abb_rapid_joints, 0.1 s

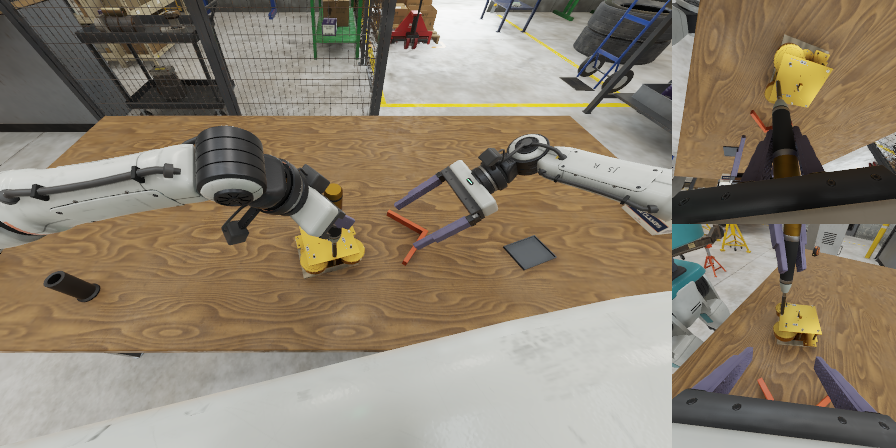R joints 55 72 -72 91 -48 66 -90, 425 -256 129, 0 77 -64, 100 0 0, 110. L joints 81 24 -84 118 63 -67 37, 415 -82 215, 30 -50 -81, 86 50 0, 32. Torso joints 376. Base. Head -12 54. Camera 141 -15 575, 58 -12 -81, -21 -98 0
T_ROB_R: MoveAbsJ [54.9,71.9,-72.3,91.3,-48.2,65.6,-90.1], vmax, fine, tool0;
T_ROB_R: g_MoveTo 109.7;
T_ROB_L: MoveAbsJ [80.6,23.7,-83.8,118.3,62.6,-66.7,37.2], vmax, fine, tool0;
T_ROB_L: g_MoveTo 32.1;
Set_torso [375.9];
Set_base [0.0,0.0,0.0];
Set_head [-11.9,53.9];

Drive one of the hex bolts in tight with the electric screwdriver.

T_ROB_R: MoveAbsJ [54.9,71.9,-72.3,91.2,-48.2,65.7,-90.1], vmax, fine, tool0;
T_ROB_L: MoveAbsJ [80.2,23.6,-84.2,118.2,62.2,-66.7,37.3], vmax, fine, tool0;
T_ROB_L: g_MoveTo 21.8;
